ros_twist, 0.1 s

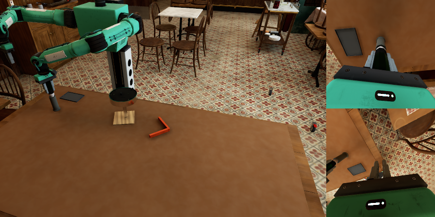R 508 -451 291, 0 0 -100, -26 -96 0, 12. L 559 -157 153, 0 -1 -100, 95 -30 1, 33. Base. Camera 1484 879 864, -78 -23 -59, -29 96 0

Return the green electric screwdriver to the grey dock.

right_twist: {linear: {x: 0.000, y: 0.000, z: 0.000}, angular: {x: 0.00, y: 0.00, z: 0.00}}
right_gripper: {position: 0.012}
left_twist: {linear: {x: 0.003, y: 0.001, z: -0.017}, angular: {x: 0.00, y: 0.00, z: 0.00}}
left_gripper: {position: 0.000}
cmd_vel: {linear: {x: 0.000, y: 0.000}, angular: {z: 0.00}}
